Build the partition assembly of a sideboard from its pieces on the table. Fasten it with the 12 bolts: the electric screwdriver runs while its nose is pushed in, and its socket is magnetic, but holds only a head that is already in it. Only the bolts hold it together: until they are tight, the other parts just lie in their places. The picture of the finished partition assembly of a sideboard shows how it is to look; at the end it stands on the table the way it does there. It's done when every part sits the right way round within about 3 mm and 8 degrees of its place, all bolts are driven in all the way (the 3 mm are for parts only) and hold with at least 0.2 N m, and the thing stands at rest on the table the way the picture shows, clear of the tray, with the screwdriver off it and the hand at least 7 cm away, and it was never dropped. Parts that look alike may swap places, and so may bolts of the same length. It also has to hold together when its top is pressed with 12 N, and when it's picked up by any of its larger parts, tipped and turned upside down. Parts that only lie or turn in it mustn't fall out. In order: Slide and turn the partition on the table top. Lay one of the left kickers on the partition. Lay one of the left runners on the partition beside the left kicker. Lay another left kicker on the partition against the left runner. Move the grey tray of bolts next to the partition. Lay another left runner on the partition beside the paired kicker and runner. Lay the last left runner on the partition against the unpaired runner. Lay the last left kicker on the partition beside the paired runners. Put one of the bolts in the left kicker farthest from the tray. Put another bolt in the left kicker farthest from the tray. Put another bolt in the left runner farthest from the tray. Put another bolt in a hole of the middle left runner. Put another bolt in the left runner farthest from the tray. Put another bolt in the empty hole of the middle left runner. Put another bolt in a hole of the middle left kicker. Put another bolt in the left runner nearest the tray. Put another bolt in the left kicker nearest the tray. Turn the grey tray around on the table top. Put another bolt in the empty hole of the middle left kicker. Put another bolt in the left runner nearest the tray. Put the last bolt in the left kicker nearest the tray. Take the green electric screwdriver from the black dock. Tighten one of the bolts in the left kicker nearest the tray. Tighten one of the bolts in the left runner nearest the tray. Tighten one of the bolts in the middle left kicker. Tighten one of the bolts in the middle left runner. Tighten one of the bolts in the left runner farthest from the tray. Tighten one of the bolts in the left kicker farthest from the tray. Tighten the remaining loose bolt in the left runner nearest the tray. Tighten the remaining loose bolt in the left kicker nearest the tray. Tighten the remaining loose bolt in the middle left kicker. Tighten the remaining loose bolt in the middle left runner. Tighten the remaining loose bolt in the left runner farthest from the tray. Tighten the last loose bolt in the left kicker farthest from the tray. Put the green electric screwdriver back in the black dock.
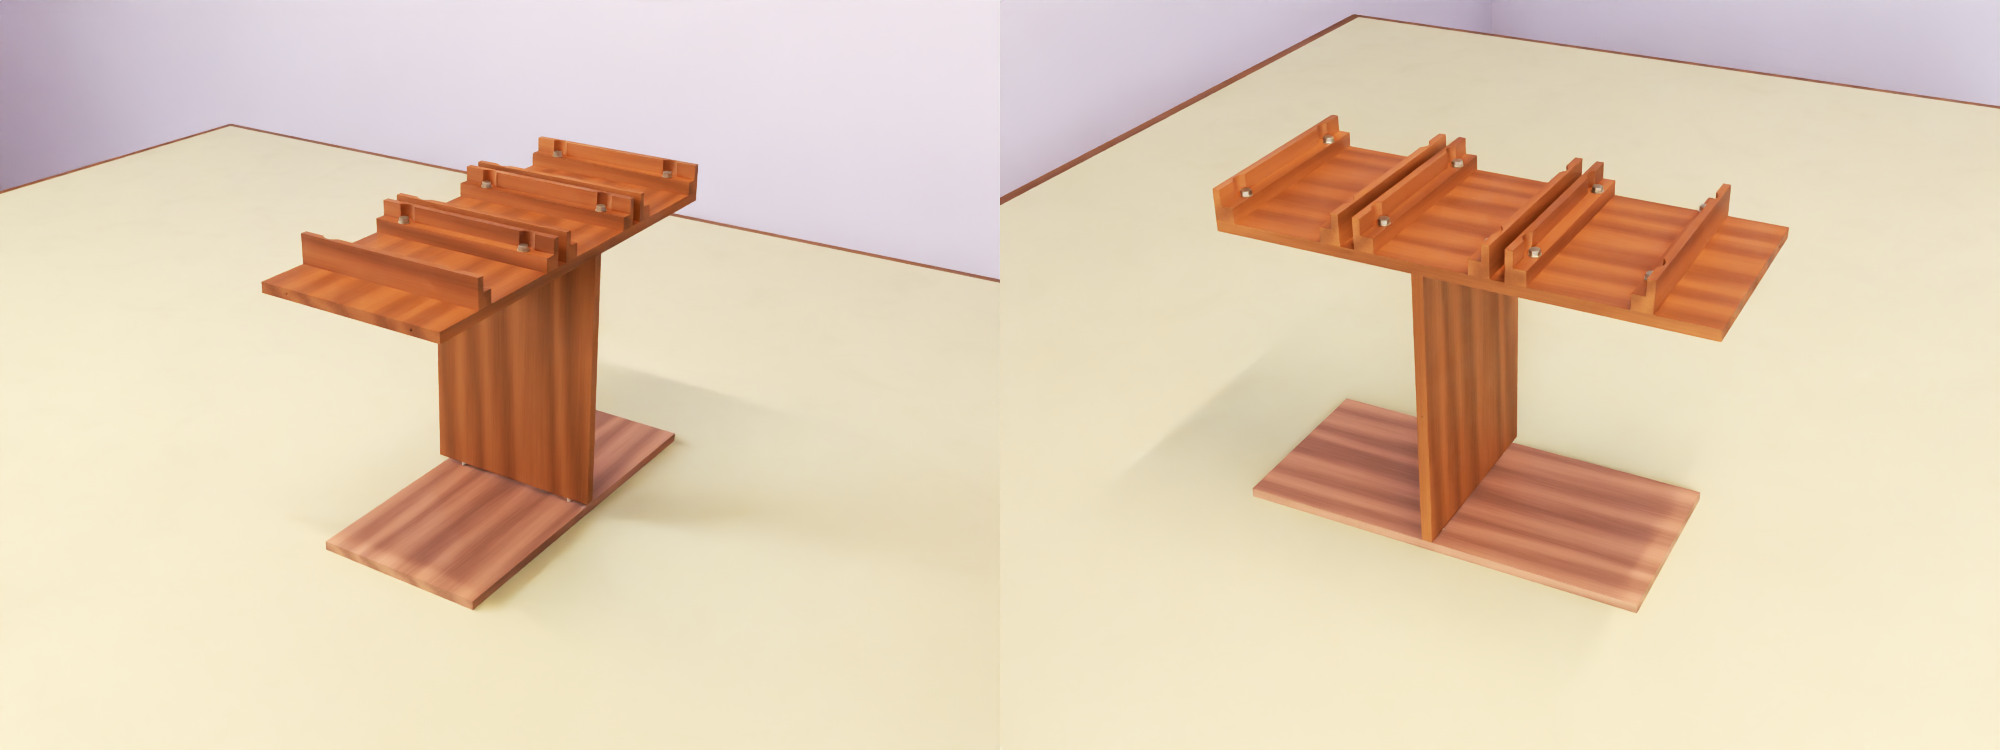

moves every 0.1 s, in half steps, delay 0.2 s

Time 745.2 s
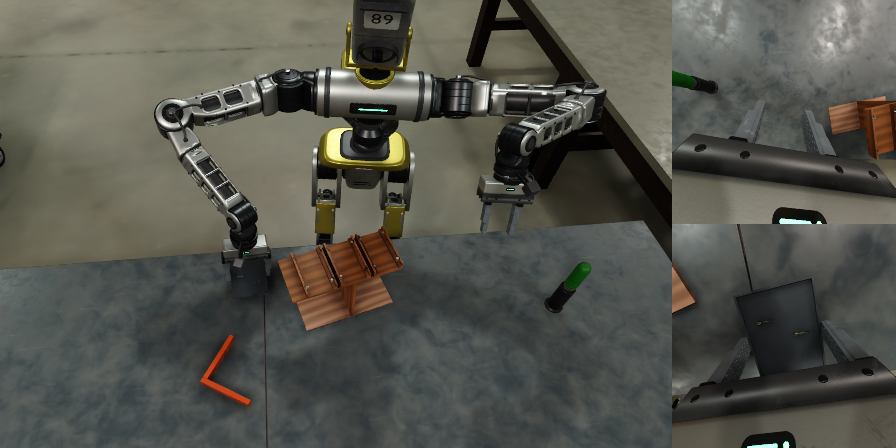C553 R448774416498599486403494475096e408685472 L599710406498591458400500505050e656669474

R476494509508446503500
R475492507506446504500
R477494508508448503500
R478496510508448503500
R480496509507446501500
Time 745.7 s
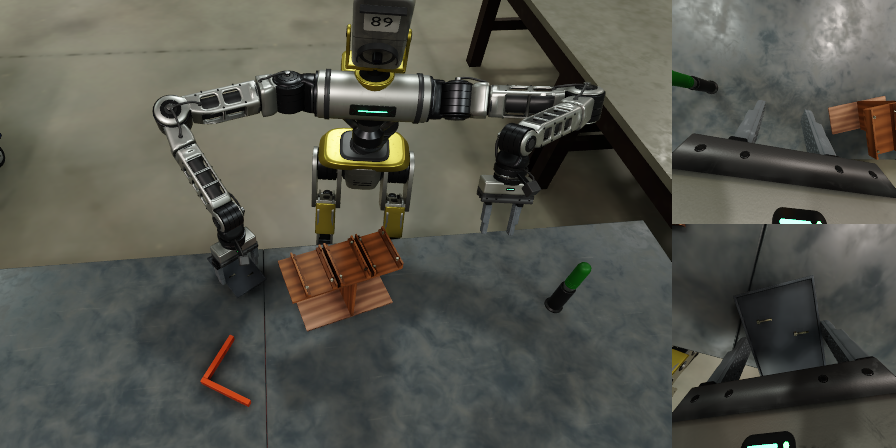C553 R441774419500600493428495431096e406686477 L599710406498591458400500505050e656670474

R483496510507446501500
R488494508507448501500e501494497
R497494504506448499500
R506494499505446497500
R513496500505446497500
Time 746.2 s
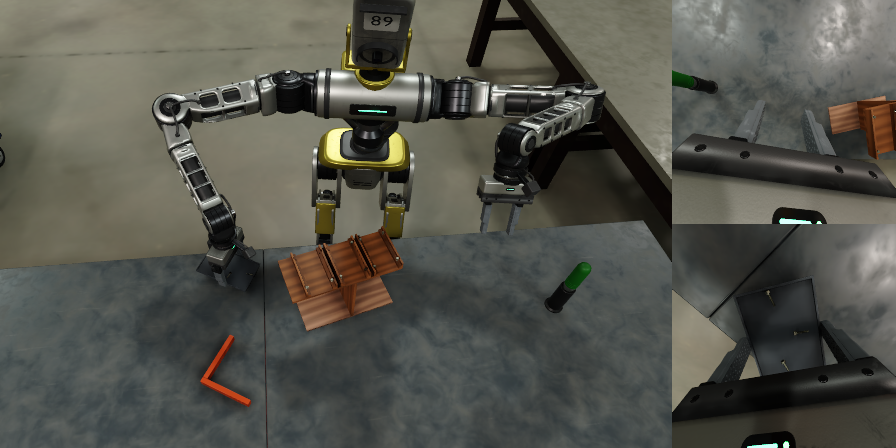C553 R437774422501600500471500404096e406686478 L599710406498591458400500505050e656670474

R519496498505448497500
R521496497505448497500
R524494495505446496500e511494473
R527494496505446496500
R527494496504448494500
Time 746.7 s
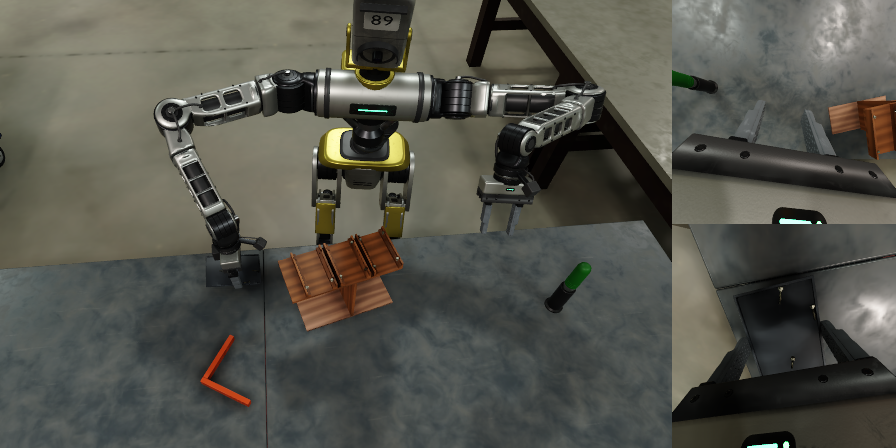C553 R441775421503600507522506403096e407686474 L599710406498591458400500505050e656670474

R527494496506448493500
R527492496504448494500
R528492498503448492500
R525494497505448491500
R524494495505450491500e515498475
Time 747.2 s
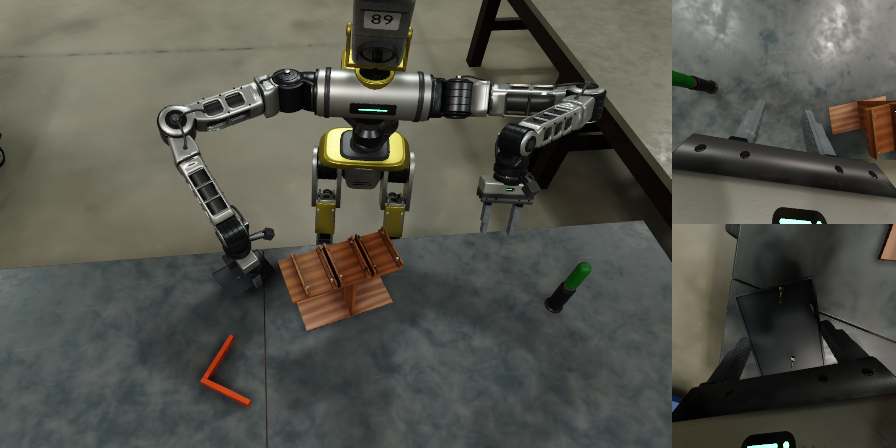C553 R448774420505599513567507426096e411686467 L599710406498591458400500505050e656669474

R524498495503456492500
R522502496501464493500
R516508497501472493500
R511514495500480496500
R507516497499488498500
